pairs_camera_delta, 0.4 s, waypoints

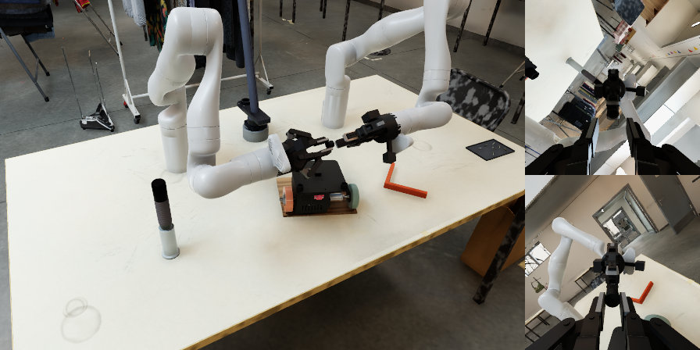R 147 -70 998, 87 -27 40, 37 91 -18, 18. L 221 -93 1032, -88 27 -39, 30 -30 -90, 36. Camera 787, 1 -81 -59

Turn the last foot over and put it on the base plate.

R: position x=+3 y=+1 z=+0 rotation rx=+0.1 ry=+0.5 rz=+0.1 grip=-18 | L: position x=+1 y=+0 z=+0 rotation rx=-0.1 ry=+0.2 rz=-0.4 grip=+1
